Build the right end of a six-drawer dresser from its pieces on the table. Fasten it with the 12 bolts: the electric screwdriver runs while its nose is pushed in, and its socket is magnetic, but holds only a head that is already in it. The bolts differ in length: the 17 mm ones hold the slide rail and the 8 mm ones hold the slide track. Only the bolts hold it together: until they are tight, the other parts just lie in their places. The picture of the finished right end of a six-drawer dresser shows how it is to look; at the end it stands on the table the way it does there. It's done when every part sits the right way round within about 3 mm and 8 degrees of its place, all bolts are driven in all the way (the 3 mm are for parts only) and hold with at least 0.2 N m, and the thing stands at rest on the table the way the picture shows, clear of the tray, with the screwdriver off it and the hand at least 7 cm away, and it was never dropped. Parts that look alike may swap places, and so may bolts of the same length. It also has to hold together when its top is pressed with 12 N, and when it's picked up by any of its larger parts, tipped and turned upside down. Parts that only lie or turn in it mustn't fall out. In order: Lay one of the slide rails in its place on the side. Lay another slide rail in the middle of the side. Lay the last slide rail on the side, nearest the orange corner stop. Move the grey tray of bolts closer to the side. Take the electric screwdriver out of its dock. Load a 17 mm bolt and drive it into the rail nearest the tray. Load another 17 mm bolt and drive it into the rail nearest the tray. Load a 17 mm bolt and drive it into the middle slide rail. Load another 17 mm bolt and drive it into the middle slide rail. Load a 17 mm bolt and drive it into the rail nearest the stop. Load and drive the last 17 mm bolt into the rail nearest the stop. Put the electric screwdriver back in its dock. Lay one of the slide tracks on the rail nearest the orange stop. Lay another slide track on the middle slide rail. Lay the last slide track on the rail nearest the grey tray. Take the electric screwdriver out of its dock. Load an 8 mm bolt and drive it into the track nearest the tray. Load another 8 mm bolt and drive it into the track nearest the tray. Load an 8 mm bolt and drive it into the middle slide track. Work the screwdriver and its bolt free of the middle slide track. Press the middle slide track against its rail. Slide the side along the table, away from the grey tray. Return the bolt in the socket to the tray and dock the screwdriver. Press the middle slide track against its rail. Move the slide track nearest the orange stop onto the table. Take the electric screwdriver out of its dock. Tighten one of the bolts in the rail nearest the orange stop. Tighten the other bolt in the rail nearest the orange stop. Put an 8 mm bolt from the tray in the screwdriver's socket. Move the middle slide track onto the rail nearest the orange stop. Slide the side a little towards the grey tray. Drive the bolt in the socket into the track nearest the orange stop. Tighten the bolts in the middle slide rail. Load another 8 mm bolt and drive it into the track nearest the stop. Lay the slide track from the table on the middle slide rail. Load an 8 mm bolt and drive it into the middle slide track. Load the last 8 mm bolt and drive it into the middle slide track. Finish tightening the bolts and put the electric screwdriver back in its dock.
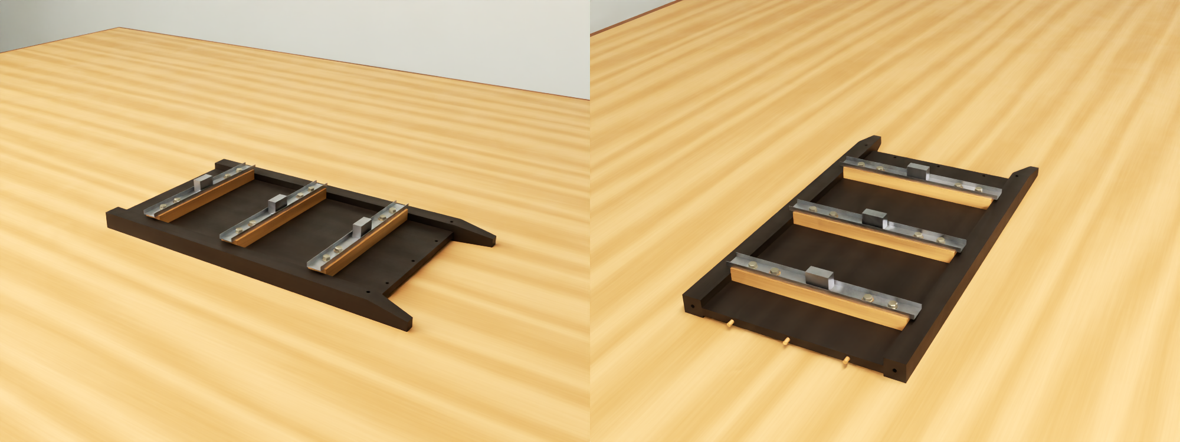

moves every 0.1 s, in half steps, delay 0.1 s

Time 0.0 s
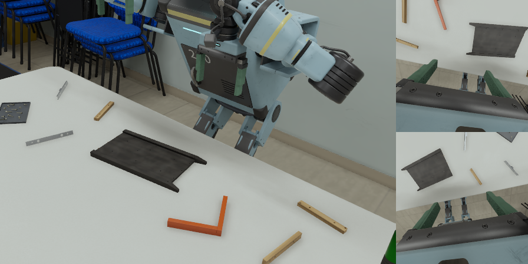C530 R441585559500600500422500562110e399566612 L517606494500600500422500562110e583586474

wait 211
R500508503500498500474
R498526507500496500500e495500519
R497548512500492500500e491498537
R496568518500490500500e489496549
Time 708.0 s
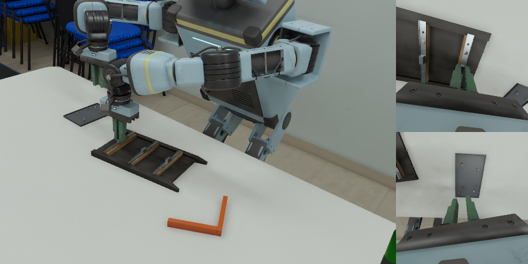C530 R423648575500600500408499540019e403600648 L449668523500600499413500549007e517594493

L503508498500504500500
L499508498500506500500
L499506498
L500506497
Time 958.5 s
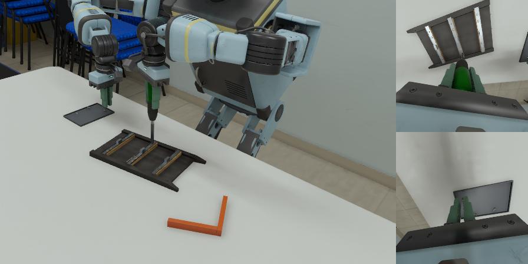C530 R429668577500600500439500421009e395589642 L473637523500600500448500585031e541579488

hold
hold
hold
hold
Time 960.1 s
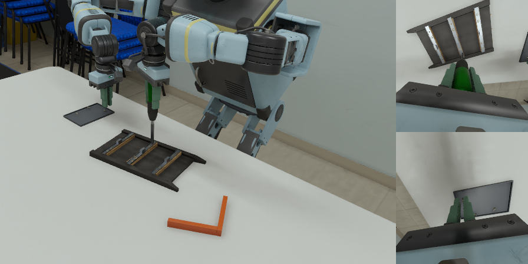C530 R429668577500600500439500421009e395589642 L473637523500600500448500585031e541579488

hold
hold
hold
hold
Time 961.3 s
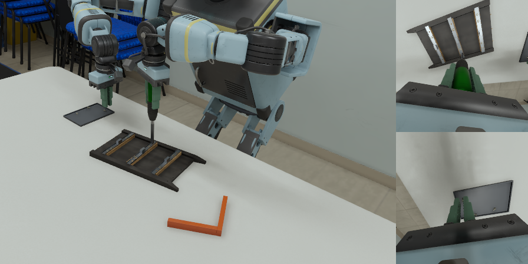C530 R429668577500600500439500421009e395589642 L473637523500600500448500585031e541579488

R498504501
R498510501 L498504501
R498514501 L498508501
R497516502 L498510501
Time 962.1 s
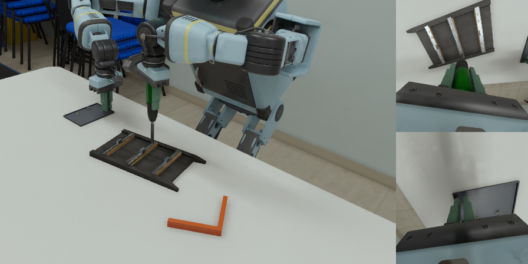C530 R428672578500600500439500421009e395591642 L473638523501600500448501585031e541580488

R500510500e501498494 L501508502
R498508501 L500508500
R497506500
hold
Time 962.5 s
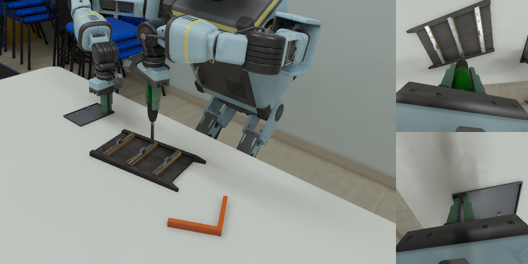C530 R428674578500600500439500421009e395591642 L473638523500600500448501585031e541579488

hold
R499500498500500500491
hold
L500508500
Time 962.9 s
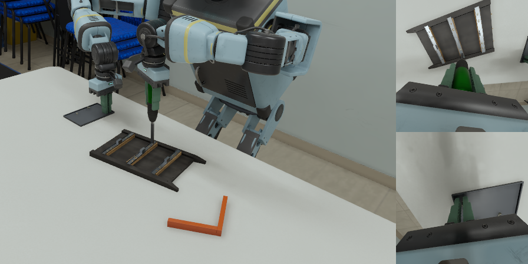C530 R428674578500600500439500421002e395591642 L473638523501600499448501585031e541579488

hold
hold
hold
hold
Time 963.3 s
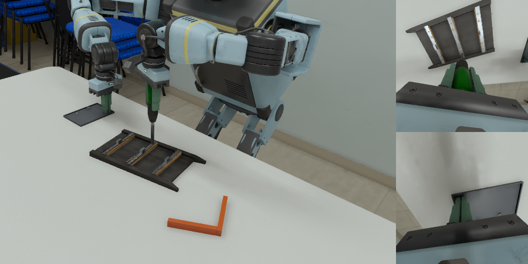C530 R428674578500600500439500421002e395591642 L473639523501600500448501585031e541580488

L500506503
hold
R502498499
R502492499 L500506500
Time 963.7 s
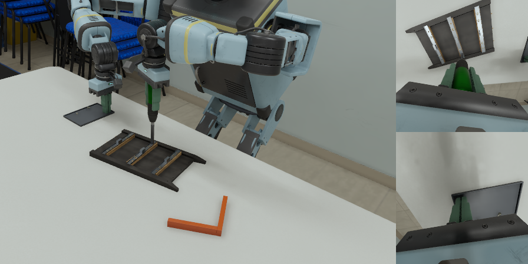C530 R428674578500600500439500421002e395591642 L473639523501600499448501585031e541580488

R500486500
R500482503 L500508500
R500482503
R498486501
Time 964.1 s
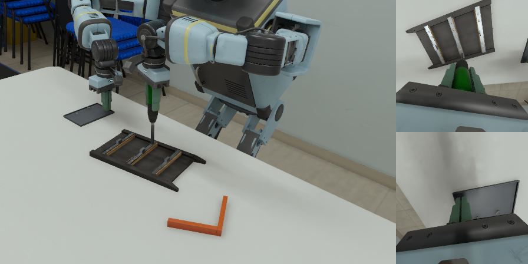C530 R428671578500600500439500421002e395590642 L473639523501600499448501585031e541580488

R499492498
R499496498
L498508501
hold
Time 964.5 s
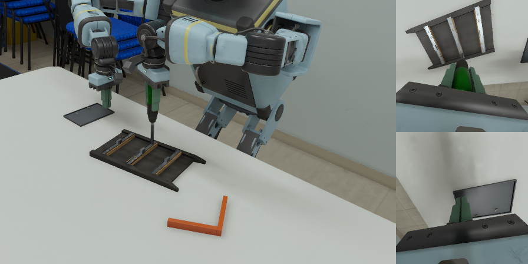C530 R428670578500600500439500421002e395589643 L473639523500600500448501585031e541580488

hold
L498508501
hold
hold
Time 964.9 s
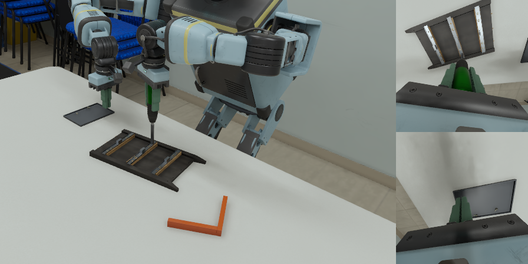C530 R428670578500600500439500421002e395589643 L473639523501600500448501585031e541580488

L498506501
L500502500
L500500500
L498498501
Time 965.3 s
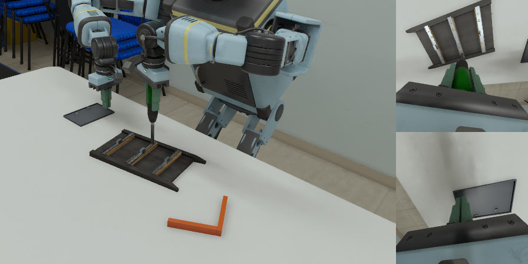C530 R428670578500600500439500421002e395589643 L473639523501600500448501585031e541580488

hold
L500500500
hold
hold
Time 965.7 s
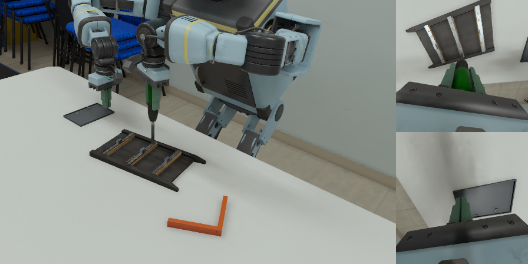C530 R428670578500600500439500421002e395589643 L473638523501600500448501585031e541580488

hold
hold
hold
hold
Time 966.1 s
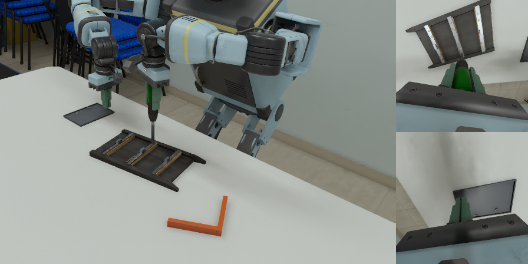C530 R428670578500600500439500421002e395589643 L473638523501600500448500585031e541580488

hold
hold
hold
hold
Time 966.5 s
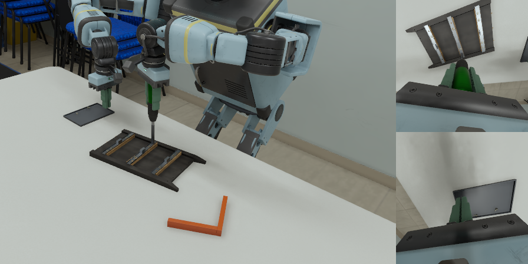C530 R428670578500600500439500421002e395589643 L473638523501600500448500585031e541580488

hold
hold
hold
hold
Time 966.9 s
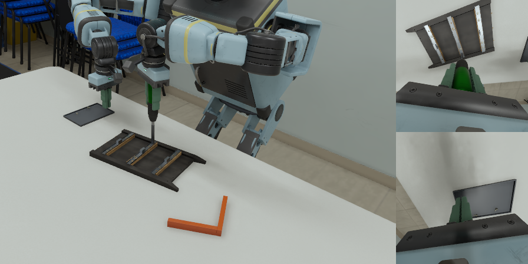C530 R428670578500600500439500421002e395589643 L473638523501600500448500585031e541580488

hold
hold
L500504500
L500506500
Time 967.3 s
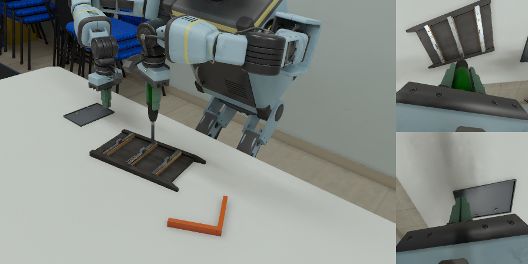C530 R428670578500600500439500421002e395589643 L473638523501600500448501585031e541580488

L500508500
L499508498
L500508500
L500508500
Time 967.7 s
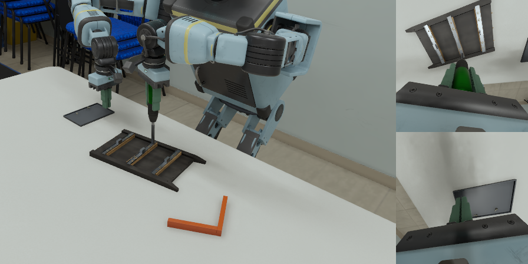C530 R428670578500600500439500421002e395589643 L473639523501600500448500585031e541580487

L498508501
L498508501
hold
L498510497
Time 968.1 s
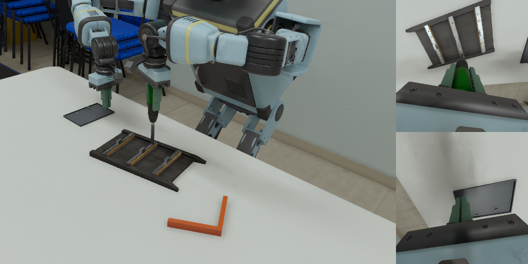C530 R428670578500600500439500421002e395589643 L474639523500600500447500585031e541580487

L499508498
hold
hold
hold
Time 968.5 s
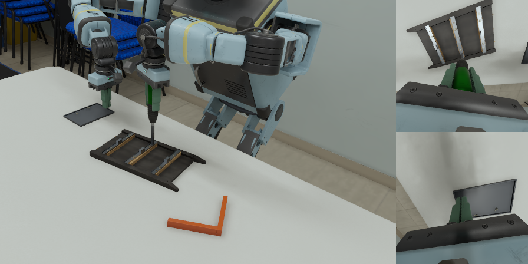C530 R428670579500600500439500421002e395589643 L473639523501600498447502585031e541580488

L500504497
L500500500
L497498502
L498496501
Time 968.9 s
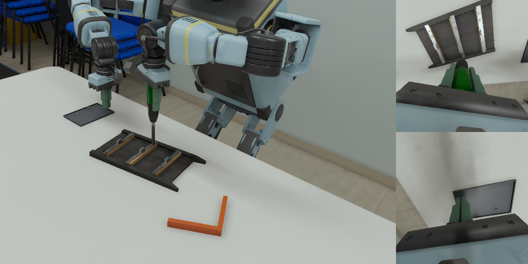C530 R428670578500600500439500421002e395589643 L474639523501600500448501585031e541580487

hold
hold
hold
hold
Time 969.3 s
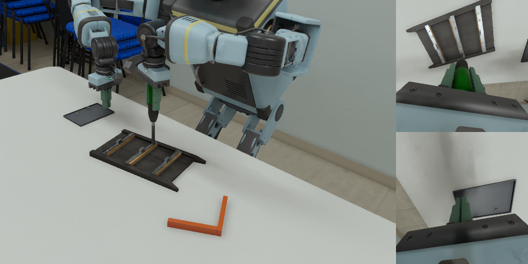C530 R428670578500600500439500421002e395589643 L474638523501600500448501585031e541580487

hold
hold
hold
hold
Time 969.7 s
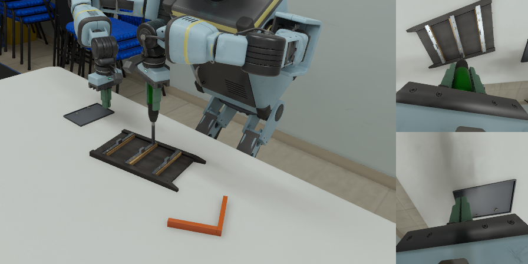C530 R428670578500600500439500421002e395589643 L474638523501600500448501585031e541580487

hold
hold
hold
hold
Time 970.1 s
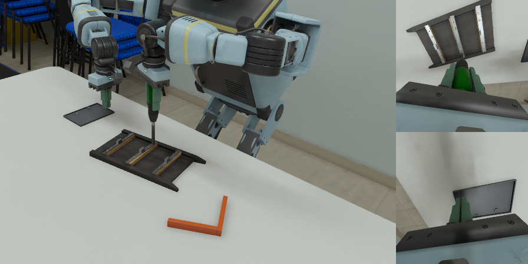C530 R428670578500600500439500421002e395589643 L474638523501600500448501585031e541580487

hold
hold
hold
hold
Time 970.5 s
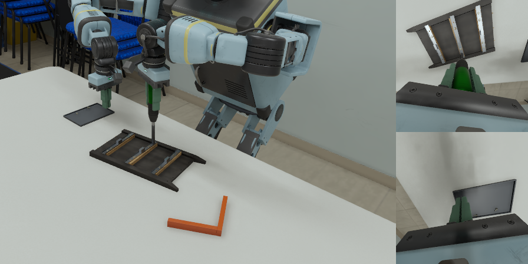C530 R428670578500600500439500421002e395589643 L474638523501600500448501585031e541580487

hold
hold
L498498501501500504500
hold
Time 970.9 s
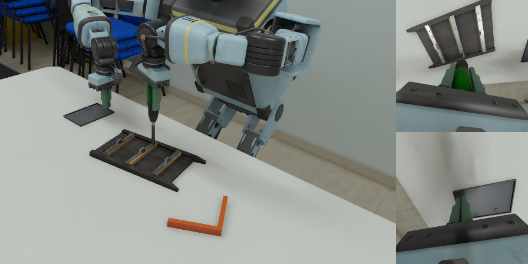C530 R428670578500600500439500421002e395589643 L474638523501600500448501585031e541580488

hold
hold
hold
hold
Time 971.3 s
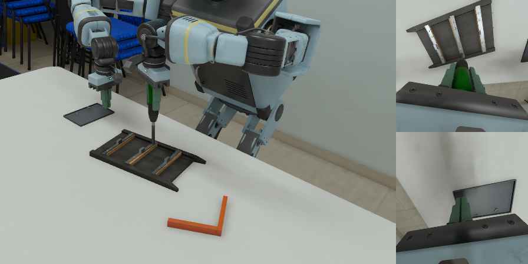C530 R428670578500600500439500421002e395589643 L474638523501600500448501585031e541580487

hold
hold
hold
hold
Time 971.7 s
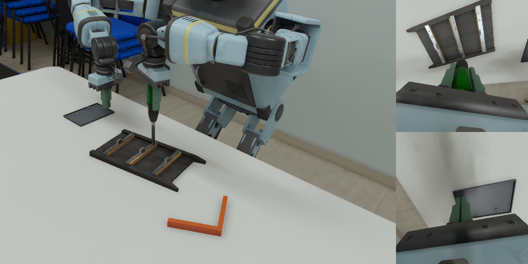C530 R428670578500600500439500421002e395589643 L474638523501600500448501585031e541580487

hold
hold
hold
hold
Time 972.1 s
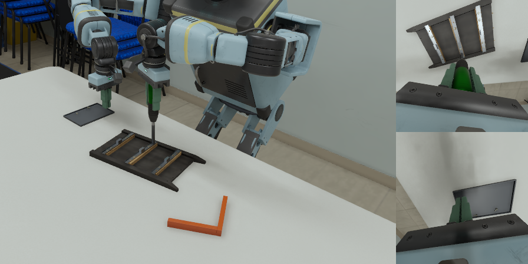C530 R428670578500600500439500421002e395589643 L474638523501600500448501585031e541580487

hold
hold
hold
hold
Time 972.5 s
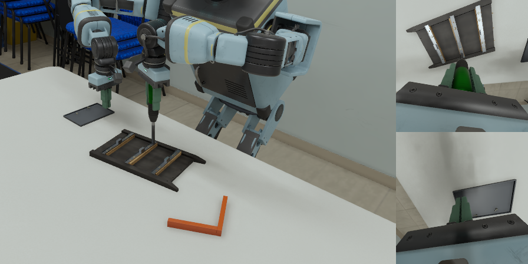C530 R428670578500600500439500421002e395589643 L474638523501600500448501585031e541580487

hold
hold
hold
hold
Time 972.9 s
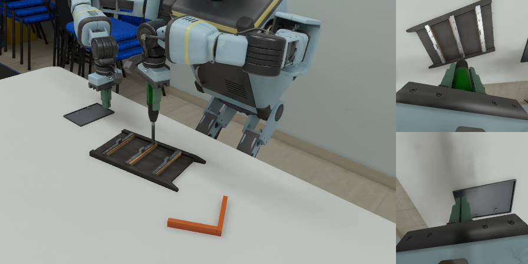C530 R428670578500600500439500421002e395589643 L474638523501600500448501585031e541580487

hold
hold
hold
hold
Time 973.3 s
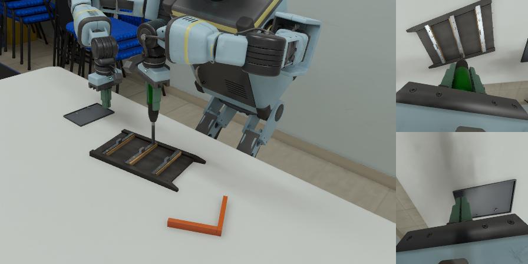C530 R428670578500600500439500421002e395589643 L474638523501600500448501585031e541580487

hold
hold
hold
hold
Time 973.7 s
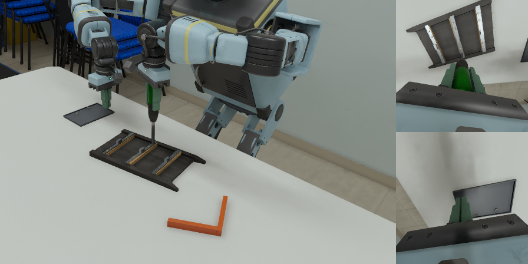C530 R428670578500600500439500421002e395589643 L474638523501600500448501585031e541580487

hold
hold
hold
hold
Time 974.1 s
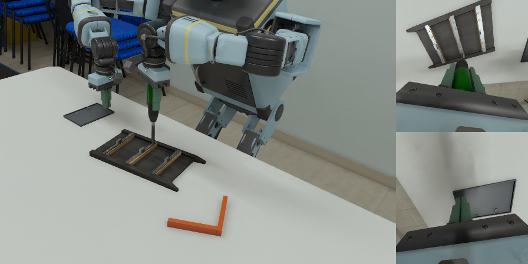C530 R428670578500600500439500421002e395589643 L474638523501600500448501585031e541580487

hold
hold
hold
hold
